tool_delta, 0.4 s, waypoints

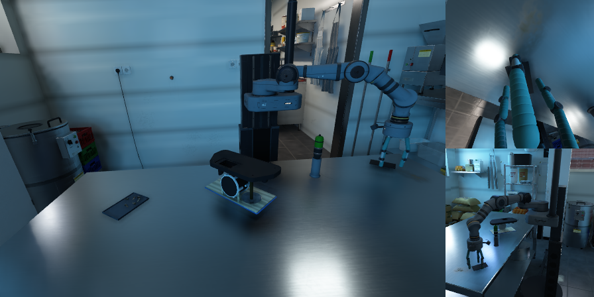R 775 483 930, 0 100 0, -15 0 -99, 83. Base. Camera 512, -2 37 93, 100 5 0

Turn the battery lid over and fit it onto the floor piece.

R501499505500500500503 B500500500
